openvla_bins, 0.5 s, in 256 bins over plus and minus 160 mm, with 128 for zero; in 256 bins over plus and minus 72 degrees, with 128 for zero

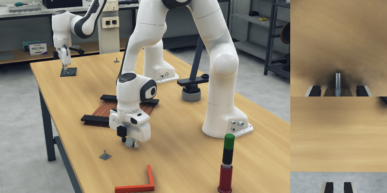R -420 -159 1990, 1 92 39, 38 36 -85, 16. L -64 184 1549, 1 92 39, 75 25 -61, 54. Camera 789, -1 -92 -39

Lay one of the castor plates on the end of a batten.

129 128 126 127 128 128 83 128 126 127 128 128 128 87
